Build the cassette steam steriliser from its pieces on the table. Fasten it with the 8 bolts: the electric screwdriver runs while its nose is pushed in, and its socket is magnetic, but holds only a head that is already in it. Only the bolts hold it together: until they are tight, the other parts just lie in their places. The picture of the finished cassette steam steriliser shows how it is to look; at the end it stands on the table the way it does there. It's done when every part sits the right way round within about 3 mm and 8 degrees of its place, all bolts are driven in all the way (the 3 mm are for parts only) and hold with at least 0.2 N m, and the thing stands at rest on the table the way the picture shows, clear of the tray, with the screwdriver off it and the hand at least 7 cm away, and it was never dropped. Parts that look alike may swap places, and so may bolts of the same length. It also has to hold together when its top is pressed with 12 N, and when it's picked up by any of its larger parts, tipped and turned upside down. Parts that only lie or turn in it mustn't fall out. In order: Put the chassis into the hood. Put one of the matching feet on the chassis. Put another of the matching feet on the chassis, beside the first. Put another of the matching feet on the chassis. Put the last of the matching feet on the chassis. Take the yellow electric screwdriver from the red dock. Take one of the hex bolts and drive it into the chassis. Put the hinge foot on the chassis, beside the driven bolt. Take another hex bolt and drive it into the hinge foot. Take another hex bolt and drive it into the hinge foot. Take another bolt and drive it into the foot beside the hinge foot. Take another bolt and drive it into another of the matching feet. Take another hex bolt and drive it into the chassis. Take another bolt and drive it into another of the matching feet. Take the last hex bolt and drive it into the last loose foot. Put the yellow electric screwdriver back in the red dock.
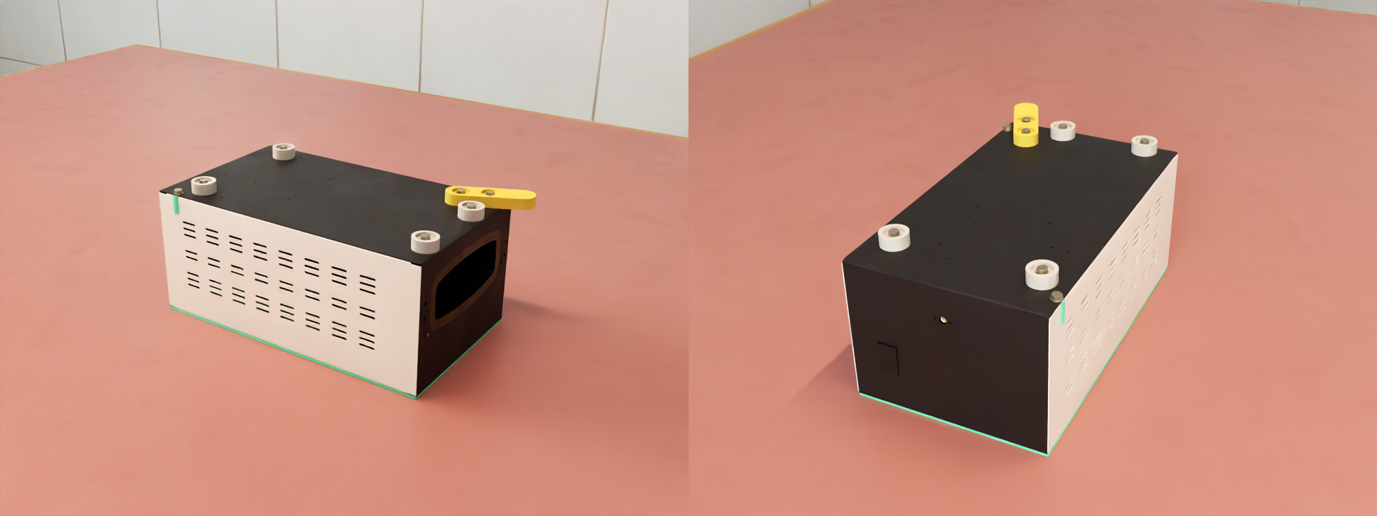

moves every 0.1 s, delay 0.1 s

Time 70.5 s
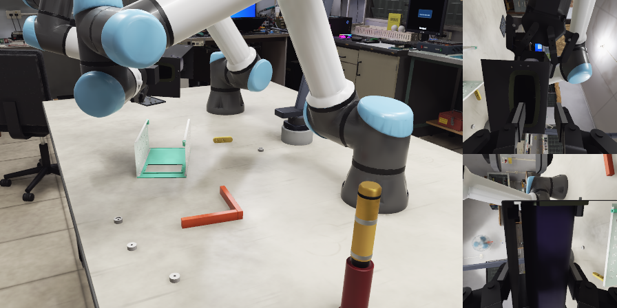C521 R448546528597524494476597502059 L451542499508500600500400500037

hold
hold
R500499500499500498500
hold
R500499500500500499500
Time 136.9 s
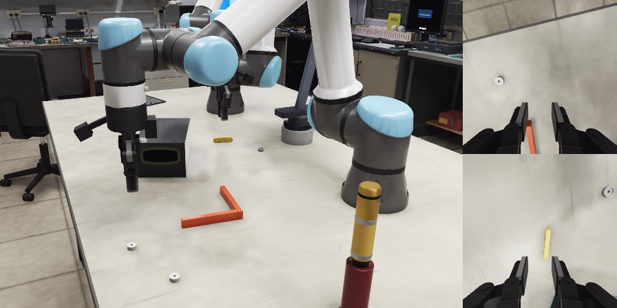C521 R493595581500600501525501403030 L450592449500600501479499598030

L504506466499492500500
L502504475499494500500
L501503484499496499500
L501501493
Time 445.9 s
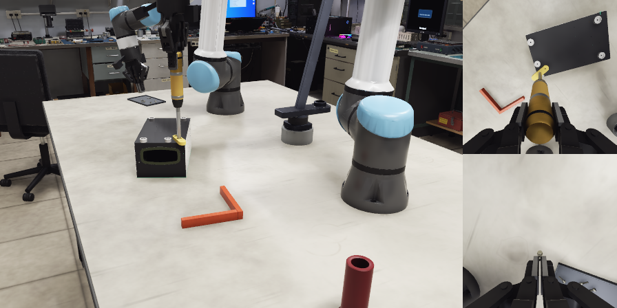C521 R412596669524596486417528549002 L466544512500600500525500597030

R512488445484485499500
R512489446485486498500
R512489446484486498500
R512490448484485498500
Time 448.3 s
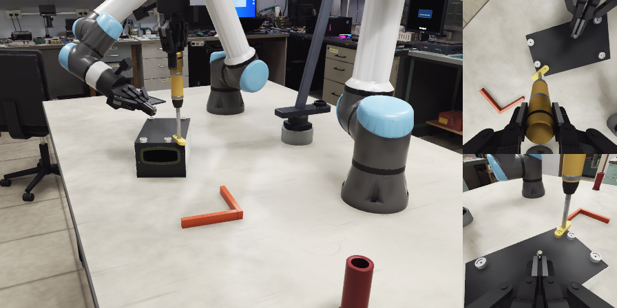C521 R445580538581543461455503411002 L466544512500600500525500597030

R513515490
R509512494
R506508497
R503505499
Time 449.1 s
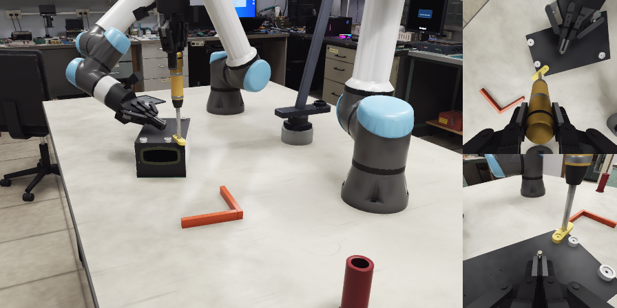C521 R452588531583541461458500409002 L466544512500600500525500597030

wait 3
L500503500
L500504500
L500504500
L500504500
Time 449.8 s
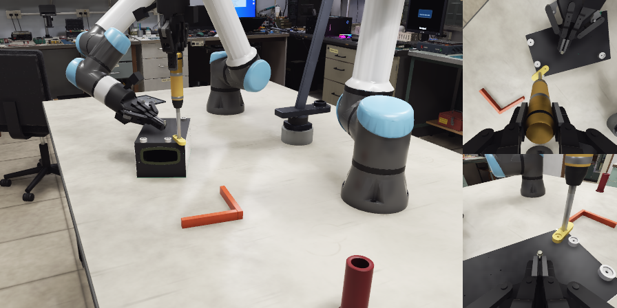C521 R452588531583541461458500409002 L466544512500600500525500597030

hold
hold
hold
hold
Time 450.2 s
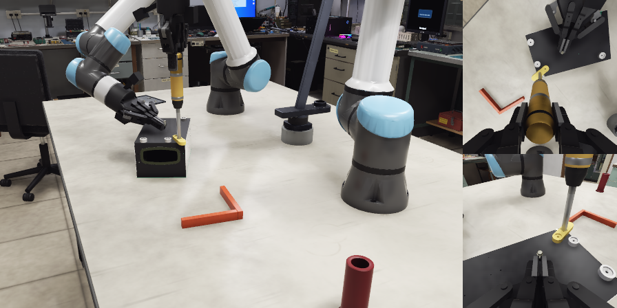C521 R452588531583541461458500409002 L466544512500600500525500597030

L500504500
hold
hold
hold
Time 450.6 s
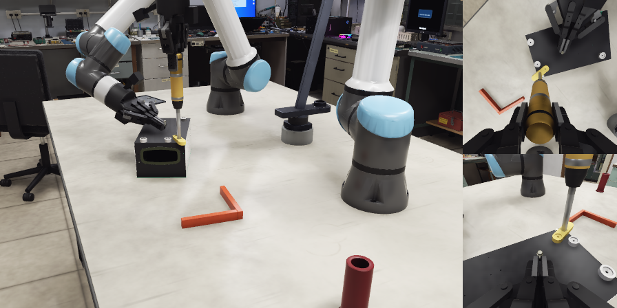C521 R452588531583541461458500409002 L466544512500600500525500597030

hold
hold
hold
L501503500
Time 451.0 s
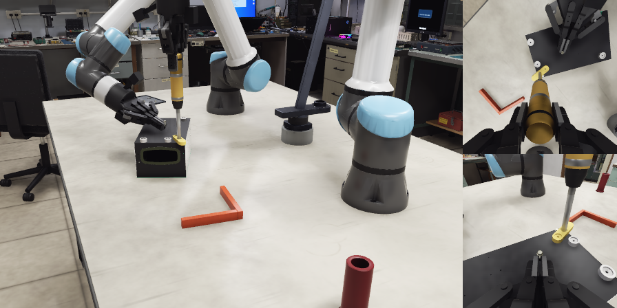C521 R452588531583541461458500409002 L466545512500600500525500597030

hold
hold
L500503500
hold
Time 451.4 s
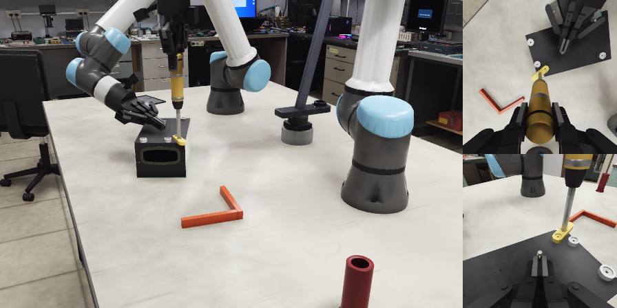C521 R452588531583541461458500409002 L467545512500600500525500597030

hold
hold
hold
hold
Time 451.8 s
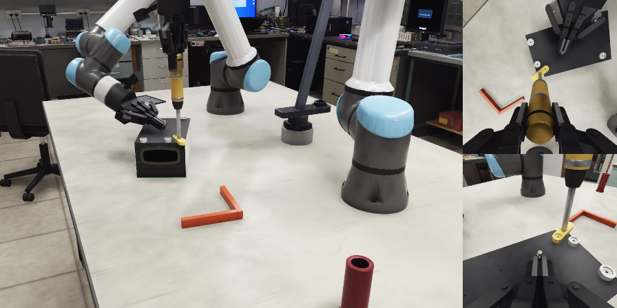C521 R452588531583541461458500409002 L467545512500600500525500597030

hold
hold
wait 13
R500502500
R500503500
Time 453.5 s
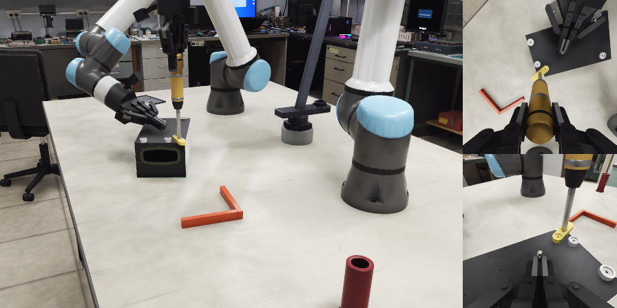C521 R452588531583541461458500409002 L467545512500600500525500597030

R500504500 L500502500
R500503500 L500500500
L500495500
L500490500
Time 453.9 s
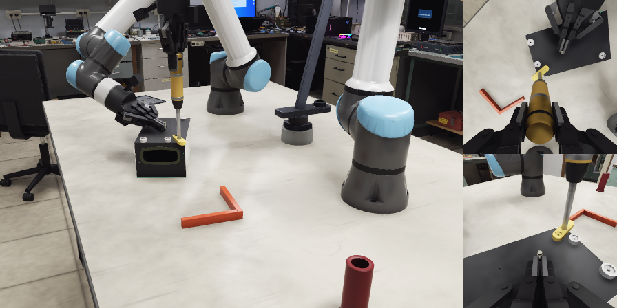C521 R452589531583540461458500409002 L467544512500600500525500597030

L499482502
L497475504
L493471510500499500500
L489471516500498500500
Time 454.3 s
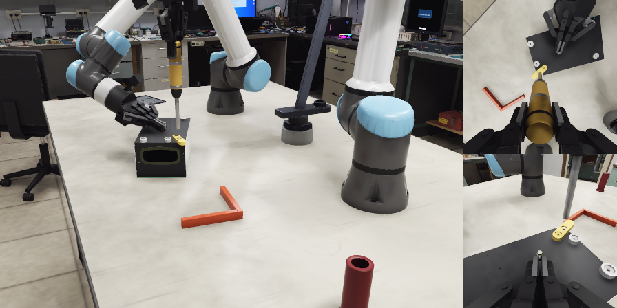C521 R452589531583540461458500409002 L466536514500600500525500597030

R500500500 L486479523500498500500
R500499500 L483488528500498500500
R500497500 L483500527500498500500
R500496500 L486509523501498500500
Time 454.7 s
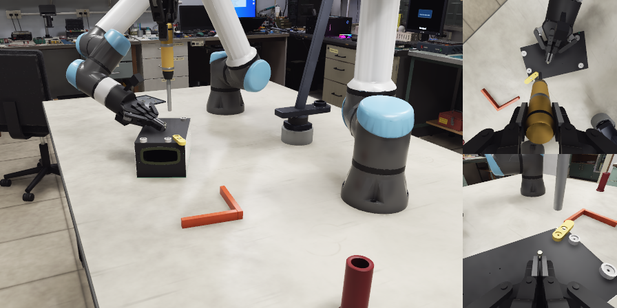C521 R452589531583541461458500409002 L459528524500600499522501598030

R500497500 L490513514501498500500
L494513508
L497510503
L500506501
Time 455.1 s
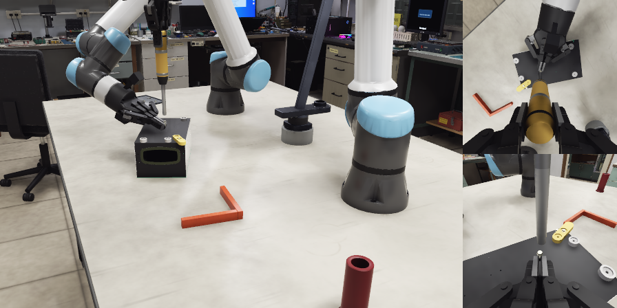C521 R452588531583541461458500409002 L455534530500600500520500598030

L500502500
R500499500
hold
hold
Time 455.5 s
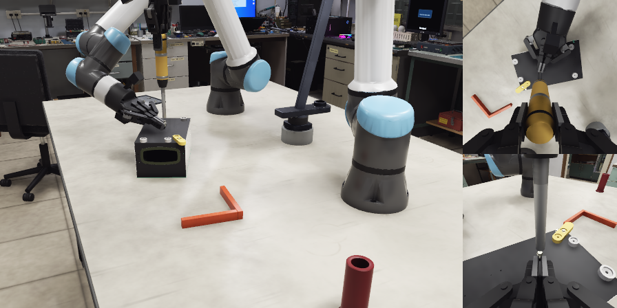C521 R452587531583541461458500409002 L455535530500600500520500598030

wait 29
L500501500
L500503500
L500504500
L500504501500502500500
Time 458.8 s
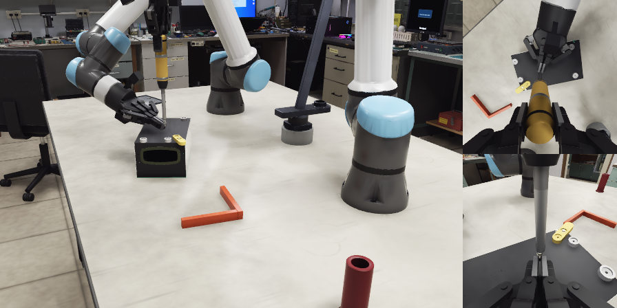C521 R452587531583541461458500409002 L455536530500600500520500598030

L500503501500506500500
L500502500500512500500
L500501500500520501500
L500501500500525501500
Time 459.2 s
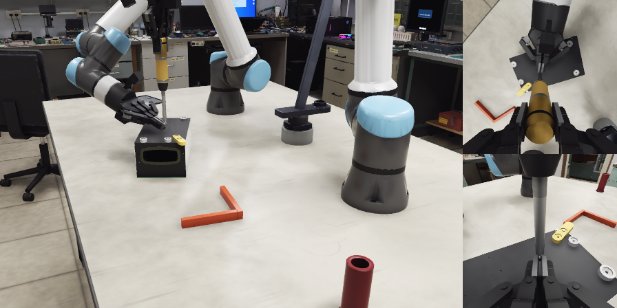C521 R452588531583541461458500409002 L455537530500600500533500594030

L500500500500527500500
L500500500500528500500
L500500500500528501500
L500499500500528500500
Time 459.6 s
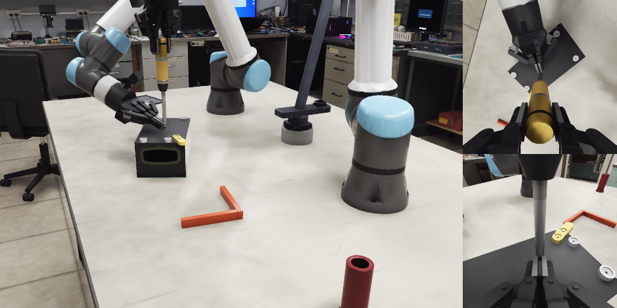C521 R452588531583541461458500409002 L455538530500600500564500577030

L500499500500527500500
L500499500500527500500
L500500500500527500500
L500500500500525500500
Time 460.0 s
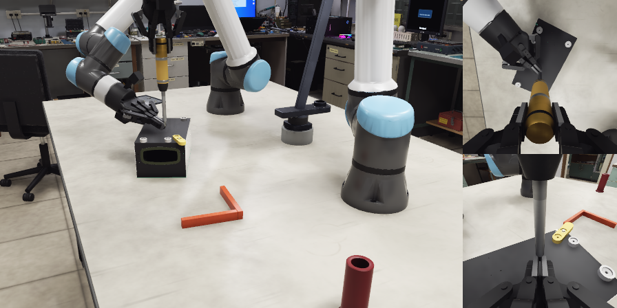C521 R452587531583541461458500409002 L455538530500600500592500539030

L500499500500520500500
L500499500500514500500
hold
hold
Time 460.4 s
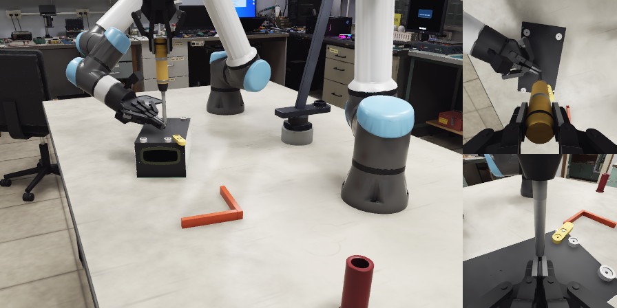C521 R452587531583541461458500409002 L455538530500600500599500515030

L500500500500496500500
L500500500500494500500
L500500500500496500500
hold
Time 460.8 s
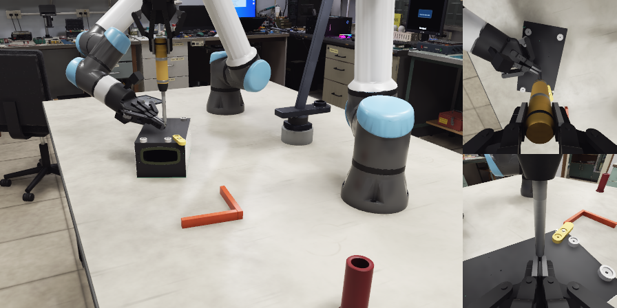C521 R452588531583541461458500409002 L455538530500600500598500519030

hold
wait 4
R500500500500500500514
R500500500500500500504
L500499500
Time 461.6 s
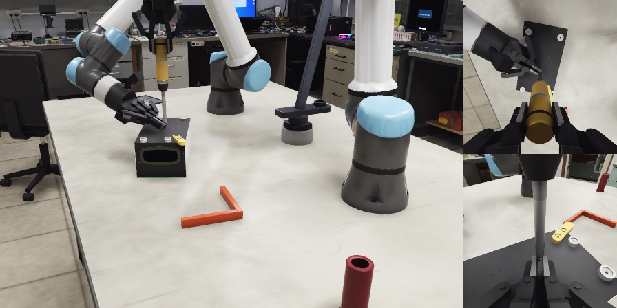C521 R452588531583541461458500409020 L455538530500600500598500519030

hold
hold
hold
hold
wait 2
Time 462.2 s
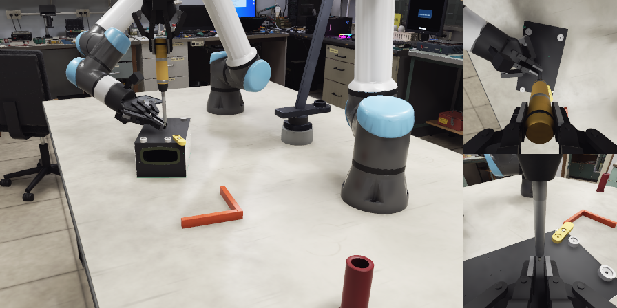C521 R452588531583541461458500409010 L455538530500600500598500519030

hold
hold
hold
hold
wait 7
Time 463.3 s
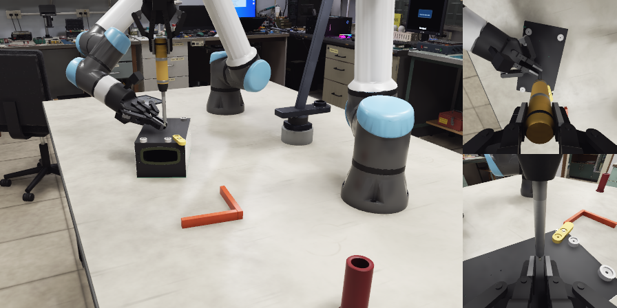C521 R452588531583541461458500409010 L455538530500600500598500519030

hold
hold
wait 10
R499499501 L500498500
R496498502 L500496500
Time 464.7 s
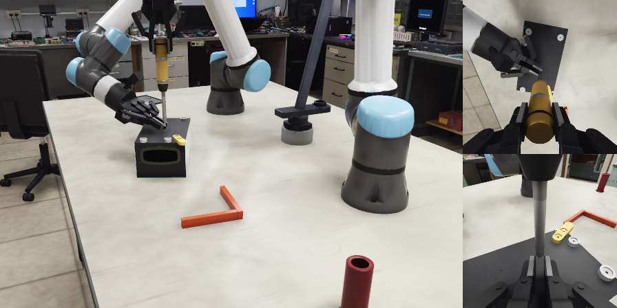C521 R452588531583541461458500409010 L455538530500600500598500519030

R492495503 L500493499
R489491505 L501491498
R486487510 L504491494
R483486517501499502503 L508491489
